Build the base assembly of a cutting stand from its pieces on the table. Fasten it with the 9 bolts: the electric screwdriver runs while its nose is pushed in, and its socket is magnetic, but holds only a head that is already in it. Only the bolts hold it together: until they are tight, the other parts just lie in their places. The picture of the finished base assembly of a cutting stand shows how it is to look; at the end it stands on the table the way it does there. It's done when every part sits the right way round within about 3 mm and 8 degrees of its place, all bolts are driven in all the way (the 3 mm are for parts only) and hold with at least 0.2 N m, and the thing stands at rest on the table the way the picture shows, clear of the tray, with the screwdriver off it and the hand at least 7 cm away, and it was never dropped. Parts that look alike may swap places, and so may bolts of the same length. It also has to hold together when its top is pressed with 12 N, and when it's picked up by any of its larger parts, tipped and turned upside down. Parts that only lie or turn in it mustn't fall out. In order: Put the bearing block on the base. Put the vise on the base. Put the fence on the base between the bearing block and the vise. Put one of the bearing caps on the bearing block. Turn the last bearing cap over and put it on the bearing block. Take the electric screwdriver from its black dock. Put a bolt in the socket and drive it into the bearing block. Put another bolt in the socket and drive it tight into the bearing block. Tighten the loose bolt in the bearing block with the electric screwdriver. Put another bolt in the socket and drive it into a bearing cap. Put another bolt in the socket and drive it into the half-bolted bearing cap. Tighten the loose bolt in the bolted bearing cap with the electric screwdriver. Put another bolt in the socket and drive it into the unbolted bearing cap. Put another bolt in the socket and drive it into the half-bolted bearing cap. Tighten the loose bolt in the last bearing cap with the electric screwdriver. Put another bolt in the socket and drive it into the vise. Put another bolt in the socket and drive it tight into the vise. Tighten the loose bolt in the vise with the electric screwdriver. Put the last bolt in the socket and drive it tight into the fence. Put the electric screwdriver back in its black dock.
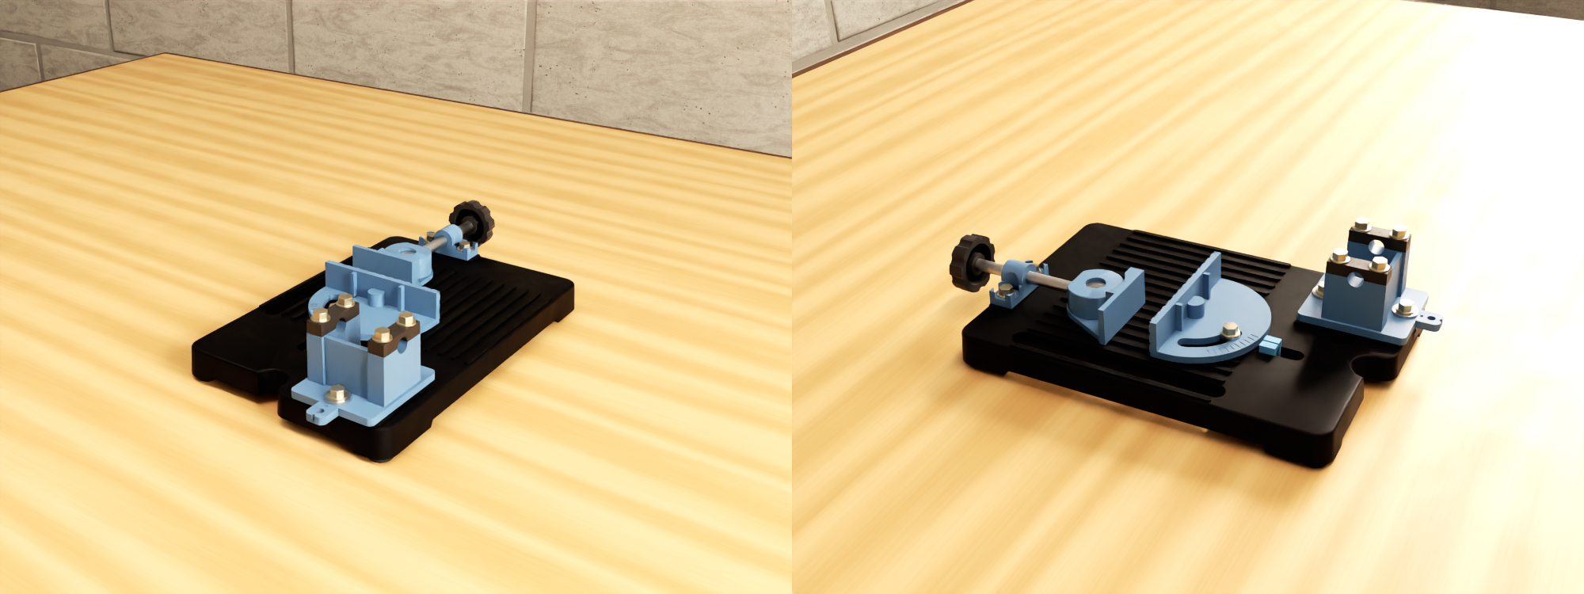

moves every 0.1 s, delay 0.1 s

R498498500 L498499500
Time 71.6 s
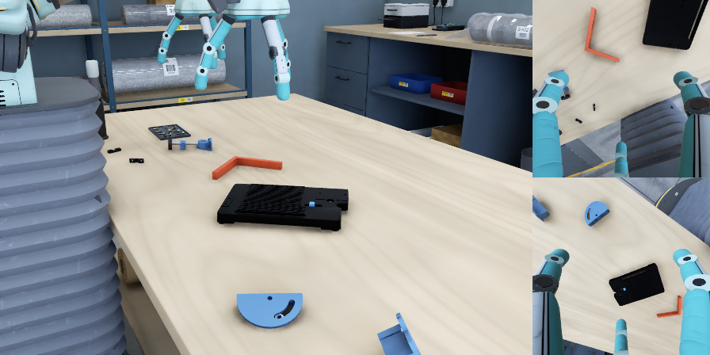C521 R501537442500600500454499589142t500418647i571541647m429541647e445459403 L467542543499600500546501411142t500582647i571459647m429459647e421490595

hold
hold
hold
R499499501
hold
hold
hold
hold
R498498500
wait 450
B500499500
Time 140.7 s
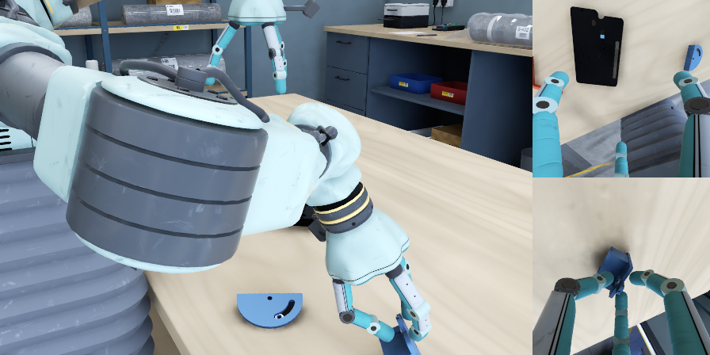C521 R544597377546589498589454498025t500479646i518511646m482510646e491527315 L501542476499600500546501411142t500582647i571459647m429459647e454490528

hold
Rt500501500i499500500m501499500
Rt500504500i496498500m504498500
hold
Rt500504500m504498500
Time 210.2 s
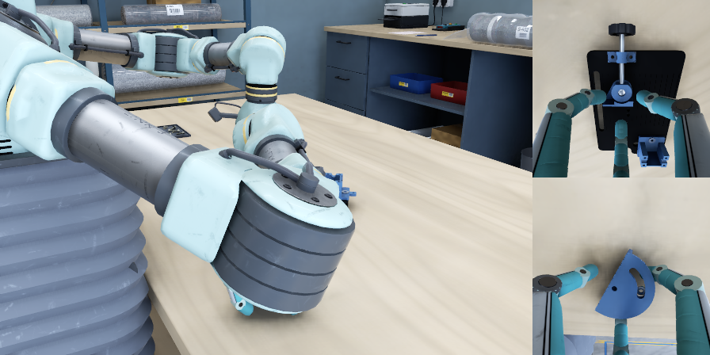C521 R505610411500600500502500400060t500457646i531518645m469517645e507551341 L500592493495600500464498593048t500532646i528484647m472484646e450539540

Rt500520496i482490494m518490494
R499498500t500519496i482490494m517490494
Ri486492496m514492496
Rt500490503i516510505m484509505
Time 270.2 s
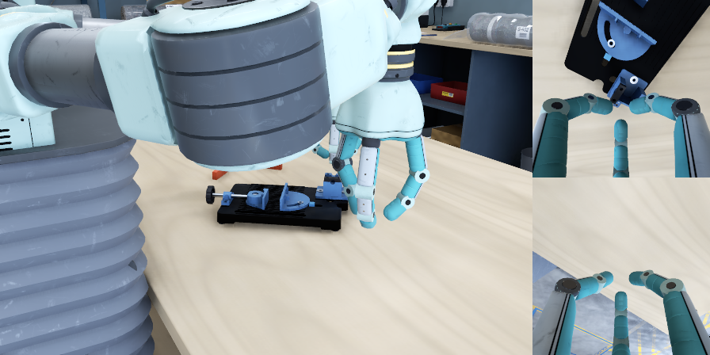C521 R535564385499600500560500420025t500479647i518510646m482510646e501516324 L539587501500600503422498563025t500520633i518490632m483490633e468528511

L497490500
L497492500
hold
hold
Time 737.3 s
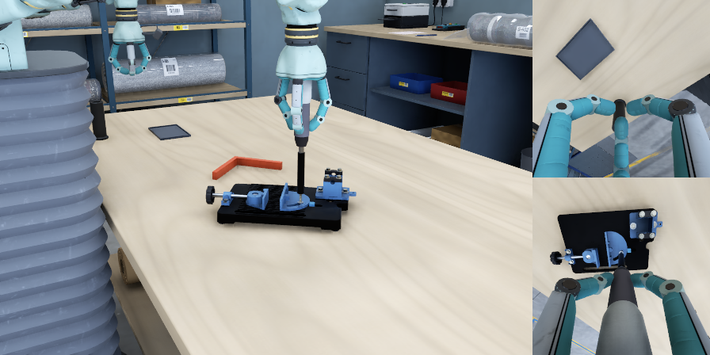C521 R521566490501600502573500432020t500481646i515511645m485507645e485488430 L407564630499600500530500405017t500516633i515491633m486492633e338513638

Rt501524487
Rt501524487
Rt501524487
R499500499t501524487
Rt501524487
Rt501524487
Rt501524487
Rt501524487
Rt501524487
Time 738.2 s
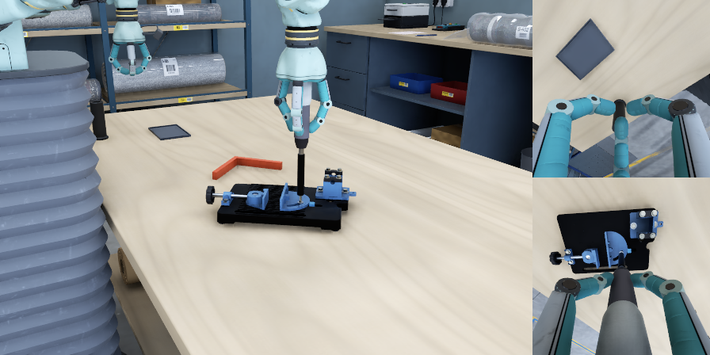C521 R521567490501600502573501432020t500481646i515511646m485507645e485489430 L408564630499600500530500405017t500516633i515491633m486492633e338513638

Rt501524487
Rt501524487
R499497499t501524487
R500495499t501524487
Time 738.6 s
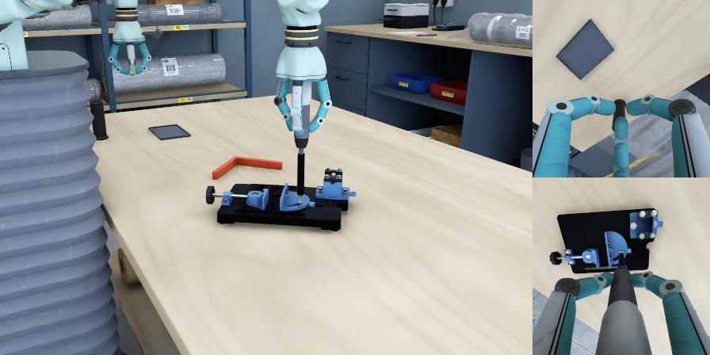C521 R521566490501600502573501432020t500481646i515511646m485507645e485489430 L408564630499600500530500405017t500516633i515491633m486492633e338513638

R500493499t502524487
R499492499t502524487
R499493500t502524487
Rt502524487
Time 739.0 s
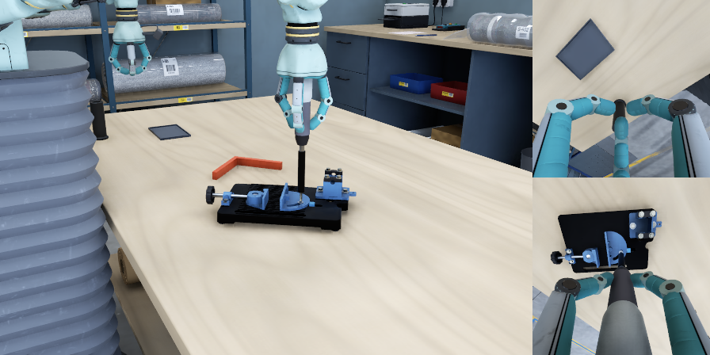C521 R521565490501600502573501432020t500481646i515511646m485507645e485488429 L408564630499600500530500405017t500516633i515491633m486492633e338513638

Rt502524487
Rt502524487
Rt502524487
Rt502524487
Rt502524487
Rt502524487
Rt502524487
Rt502524487
Rt502524487
Rt502524487
Rt502524487
Rt502524487
Rt502524487
Rt502524487
Rt502524487m525487483
Rt502524487
Rt502524487
Rt502524487i470477474
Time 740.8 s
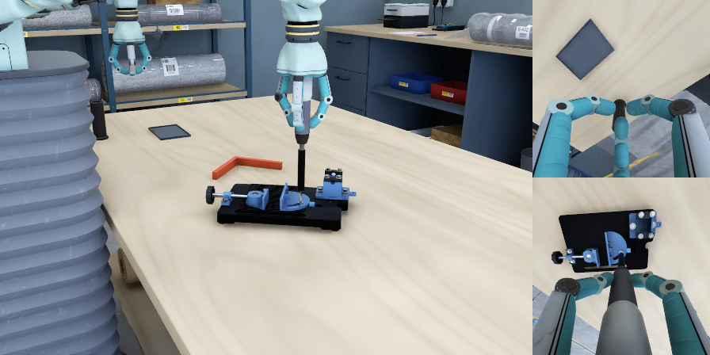C521 R521564490501600502573501432020t500480646i515511646m485507645e485488430 L408564630499600500530500405017t500516633i515491633m486492633e338513638

Rt502524487
Rt502524487
Rt502524487
Rt502524487i470478475
Rt502524487
R498498499t502524487
R498499498t502524487i470477474
R498500498t502524487
R499501499t502524487
R499501499t502524487
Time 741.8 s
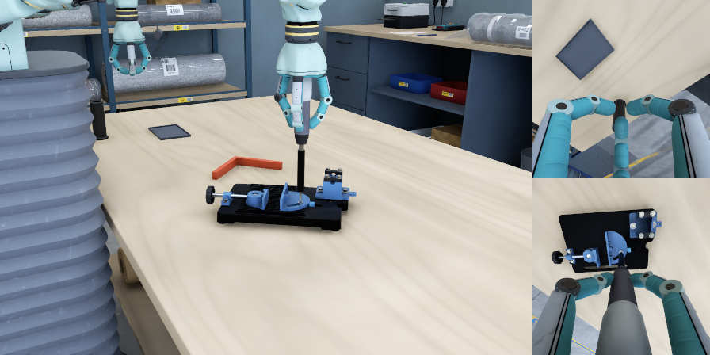C521 R521565490501600502573501432020t500480646i515511646m485507645e485488429 L408564630499600500530500405017t500516633i515491633m486492633e338513638

R499501499t502524487
R499501499t502524487
Rt502524487i470478475
Rt502524487
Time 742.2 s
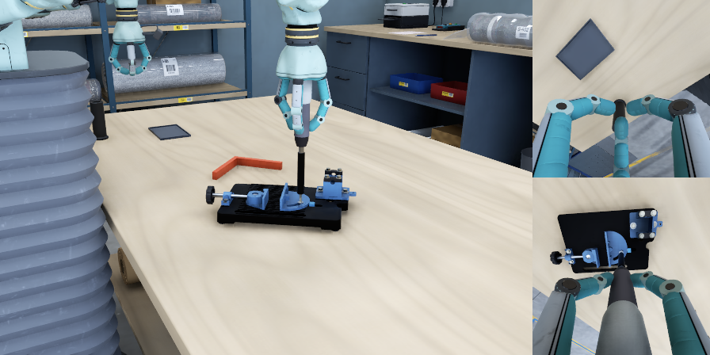C521 R521566490501600502573501432020t500480646i515511646m485507645e485488429 L408564630499600500530500405017t500516633i515491633m486492633e338513638

Rt502524487
R499498499t502524487i470477474
Rt502524487
Rt502524487
Rt502524487i470478475
Rt502524487
Rt502524487
Rt502524487i470477474
Rt502524487
Rt502524487
Rt502524487i470478475
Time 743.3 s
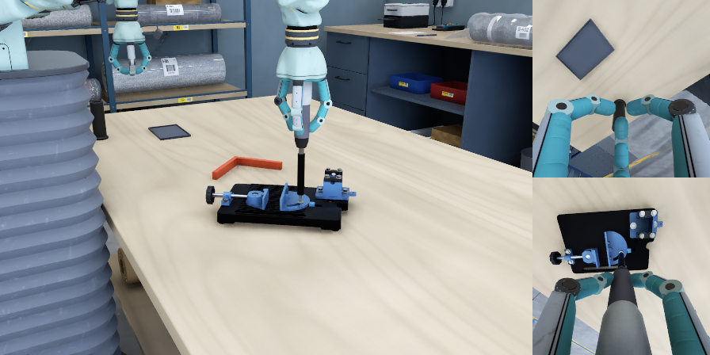C521 R521566490501600502573501432020t500480646i515511646m485507645e485489429 L408564630499600500530500405017t500516633i515491633m486492633e338513638

Rt502524487
Rt502524487
Rt502524487i470477474
Rt502524487
R498500500t502524487
R498501500t502524487i470478475
R498502499t502524487
R499502499t502524487
R499502499t502524487
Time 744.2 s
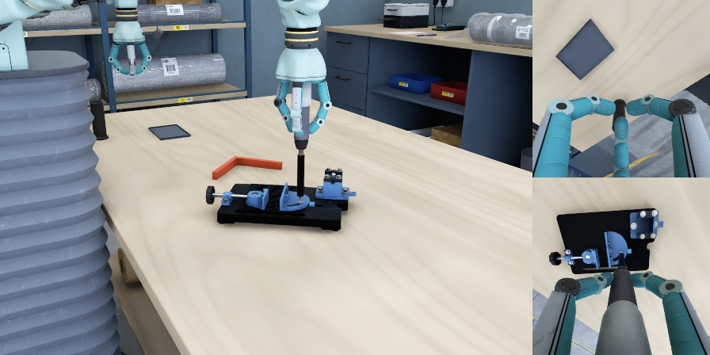C521 R520567490501600502573501432020t500480646i515511646m485507645e485489430 L408564630499600500530500405017t500516633i515491633m486492633e338513638

R499501499t502524487
R498500499t502524487
R498500499t502524487
R499500499t502524487
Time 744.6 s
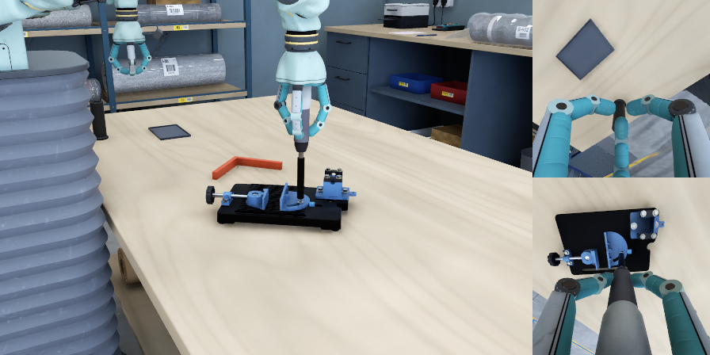C521 R520568490501600502573501432020t500480646i515511646m485507645e485490430 L408564630499600500530500405017t500516633i515491633m486492633e338513638

R499500499t502524487
Rt502524487
Rt502524487
Rt502524487
Rt502524487
Rt502524487
Rt502524487
Rt502524487
Rt502524487
Rt502524487
Rt502524487
Rt502524487
Rt502524487
Rt502524487
Rt502524487
Rt502524487
Rt502524487
Rt502524487
Rt502524487
R499498499t502524487
R498498499t502524487m525488484
Rt502524487
Rt502524487
R498499498t502524487
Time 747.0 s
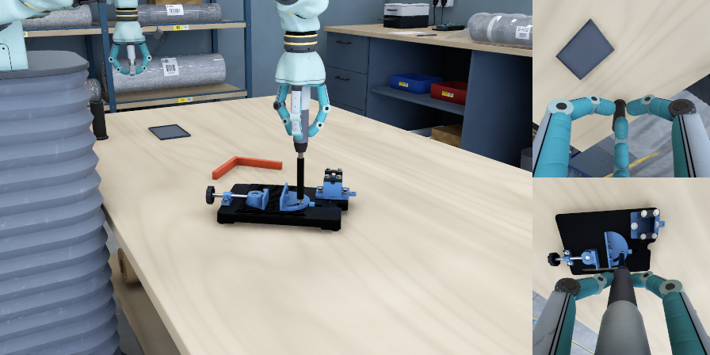C521 R520569490501600502573500432020t500480646i515511645m485508645e485490430 L408564630499600500530500405017t500516633i515491633m486492633e338513638

Rt502524487
Rt502524487
R500499499t502524487
R500500500t502524487
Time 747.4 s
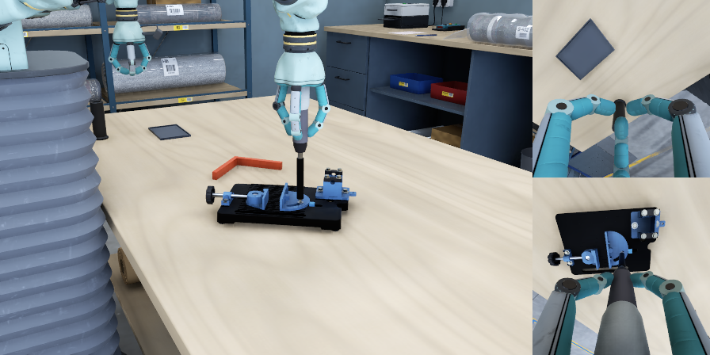C521 R520569489501600502573500432021t500480646i515511645m485507645e485490429 L407564630499600500530500405017t500516633i515491633m486492633e338513638

R500500500t502524487
Rt502524487
Rt502524487
Rt502524487
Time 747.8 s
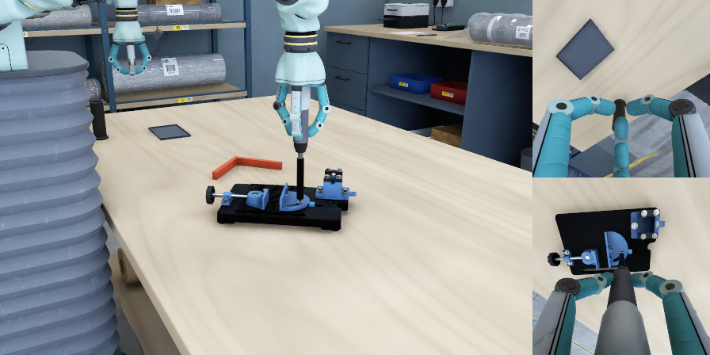C521 R520569490501600502573500432020t500480646i515511645m485507645e485490430 L407564630499600500530500405017t500516633i515491633m486492633e338513638

Rt502524487
Rt502524487
Rt502524487
Rt502524487
Rt502524487
Rt502524487
Rt502524487
Rt502524487
Rt502524487
Rt502524487
Rt502524487
Rt502524487
R499501499t502524487
R499502499t502524487
R499504498t502524486
R499506498t502524487
Rt502524487i471478476
